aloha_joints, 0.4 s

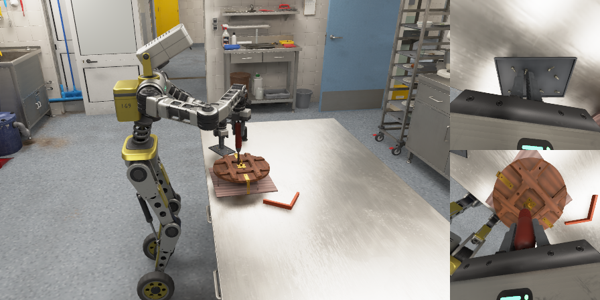R joints 83 38 -79 100 86 -98 1, 452 -151 253, 0 0 -100, 87 -50 0, 31. L joints 33 42 -56 97 -129 85 60, 405 225 15, 0 0 -100, 28 -96 0, 8. Torso joints 455. Base. Camera 214 -1779 926, 10 90 -42, 99 -11 -1
[0.582, 0.741, -0.979, 1.689, -2.259, 1.480, 1.045, 0.07, 1.453, 0.665, -1.372, 1.740, 1.496, -1.706, 0.011, 0.28, 0.455, 0.000, 0.000, 0.000]

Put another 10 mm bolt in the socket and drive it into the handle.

[0.581, 0.741, -0.979, 1.686, -2.260, 1.478, 1.044, 0.00, 1.453, 0.665, -1.371, 1.739, 1.500, -1.707, 0.010, 0.00, 0.454, 0.000, 0.000, 0.000]
